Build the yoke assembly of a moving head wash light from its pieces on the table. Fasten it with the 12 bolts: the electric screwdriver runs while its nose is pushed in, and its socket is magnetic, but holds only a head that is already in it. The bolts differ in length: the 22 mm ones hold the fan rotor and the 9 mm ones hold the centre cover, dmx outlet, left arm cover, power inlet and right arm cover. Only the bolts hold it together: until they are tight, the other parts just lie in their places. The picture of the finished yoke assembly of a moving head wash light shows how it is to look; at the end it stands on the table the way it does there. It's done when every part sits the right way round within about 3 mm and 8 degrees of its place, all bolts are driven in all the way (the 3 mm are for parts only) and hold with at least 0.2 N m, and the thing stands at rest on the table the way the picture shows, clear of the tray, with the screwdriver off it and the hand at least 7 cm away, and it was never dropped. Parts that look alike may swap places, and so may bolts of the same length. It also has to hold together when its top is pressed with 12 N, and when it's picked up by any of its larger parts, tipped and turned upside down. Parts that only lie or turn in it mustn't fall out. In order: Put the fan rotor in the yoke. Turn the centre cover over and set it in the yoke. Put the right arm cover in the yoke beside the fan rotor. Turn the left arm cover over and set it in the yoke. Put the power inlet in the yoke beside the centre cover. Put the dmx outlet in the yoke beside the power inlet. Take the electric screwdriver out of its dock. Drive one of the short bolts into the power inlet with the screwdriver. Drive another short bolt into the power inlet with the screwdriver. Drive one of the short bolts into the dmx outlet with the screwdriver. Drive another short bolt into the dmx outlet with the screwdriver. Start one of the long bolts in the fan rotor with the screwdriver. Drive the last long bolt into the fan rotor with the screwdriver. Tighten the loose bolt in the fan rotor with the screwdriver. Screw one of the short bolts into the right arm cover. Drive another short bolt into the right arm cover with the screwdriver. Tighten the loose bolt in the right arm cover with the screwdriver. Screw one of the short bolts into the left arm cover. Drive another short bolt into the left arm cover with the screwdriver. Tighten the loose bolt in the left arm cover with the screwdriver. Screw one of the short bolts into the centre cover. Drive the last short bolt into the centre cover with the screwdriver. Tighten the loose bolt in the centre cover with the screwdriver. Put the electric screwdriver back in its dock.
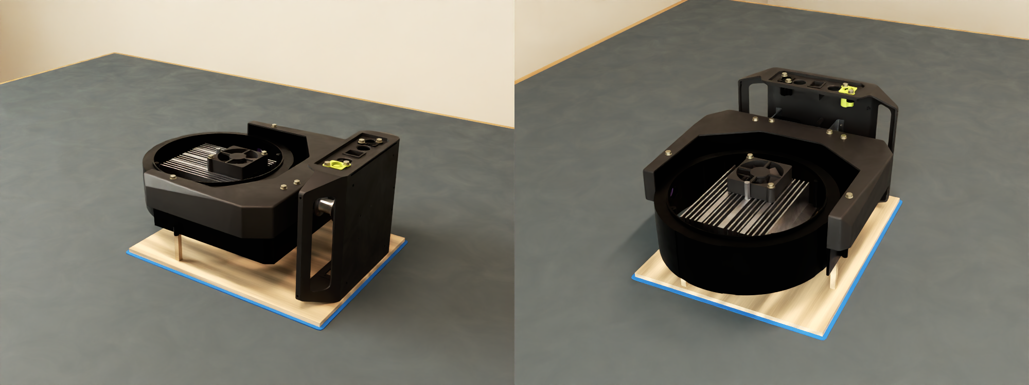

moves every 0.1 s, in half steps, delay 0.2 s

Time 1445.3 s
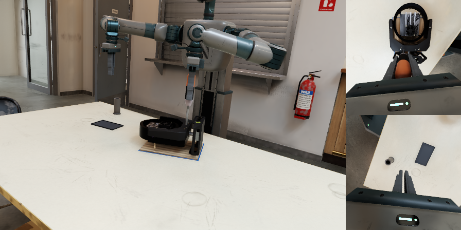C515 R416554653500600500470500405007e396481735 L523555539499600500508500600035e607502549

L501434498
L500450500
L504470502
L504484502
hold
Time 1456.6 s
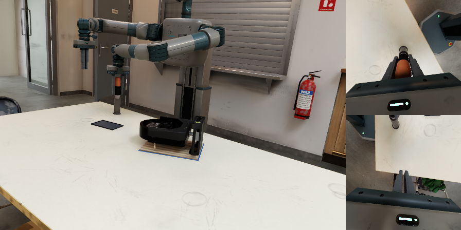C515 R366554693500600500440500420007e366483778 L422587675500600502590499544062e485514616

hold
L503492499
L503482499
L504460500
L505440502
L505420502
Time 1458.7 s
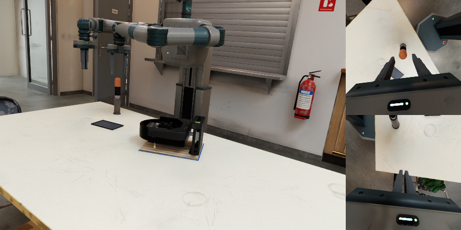C515 R366554693500600500440500420007e366483778 L423556675500600502590499543062e482496614

hold
hold
hold
hold
hold
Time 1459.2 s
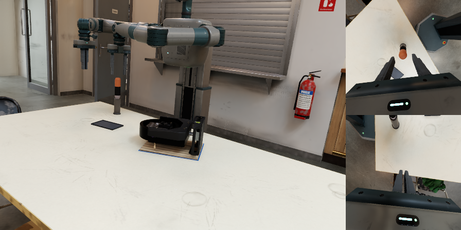C515 R366554693500600500440500420007e366483778 L423556675500600502590499543062e482496614

done
